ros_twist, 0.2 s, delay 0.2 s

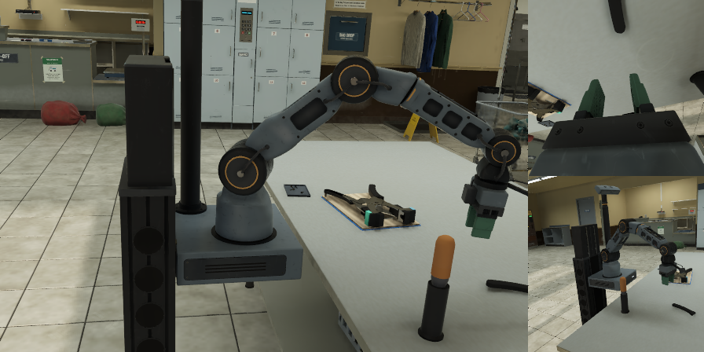R 556 -186 141, -4 7 -100, -32 -95 -5, 42. Base. Camera -151 -1150 567, 20 93 -29, 98 -20 5

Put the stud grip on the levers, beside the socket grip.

twist: {linear: {x: 0.144, y: -0.065, z: -0.131}, angular: {x: 0.00, y: 0.00, z: 0.00}}
gripper: {position: 0.042}
cmd_vel: {linear: {x: 0.000, y: 0.000}, angular: {z: 0.00}}
